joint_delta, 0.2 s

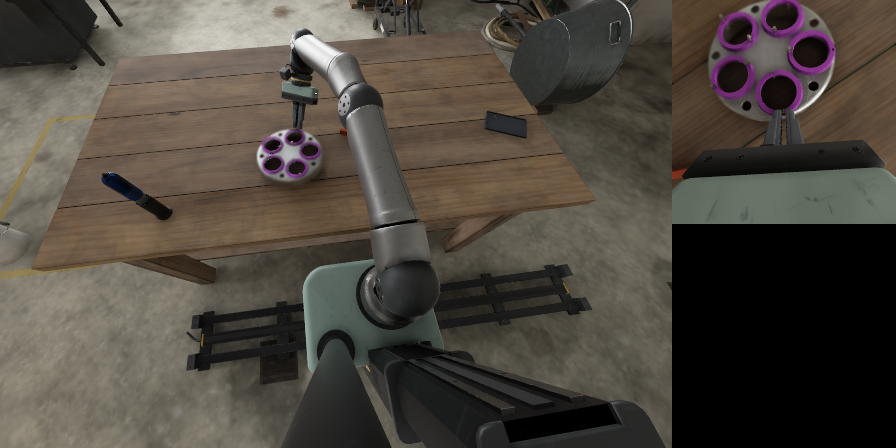R joints -2 72 32 35 -7 102 -130, 639 192 51, -51 24 -82, 49 87 -5, 6. Torso joints 403. Base. Camera -9 142 631, 40 -5 -91, -13 -99 0

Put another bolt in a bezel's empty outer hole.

R500500500500500500500494
